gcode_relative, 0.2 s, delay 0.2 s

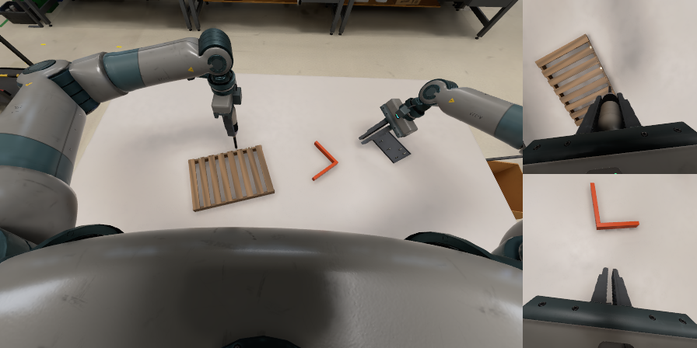R 578 -408 63, 1 37 -93, 93 34 15, 10. L 533 112 180, 0 1 -100, 100 -3 0, 36. Base. Camera 117 0 709, 42 1 -91, 2 -100 0

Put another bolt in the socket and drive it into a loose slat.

T1 G91 G1 X0.1 Y-46.2 Z-0.1 A-5.1 B0.2 C1.6 S10.1
T2 G91 G1 X0.0 Y0.0 Z0.0 A0.0 B0.0 C0.0 S0.4
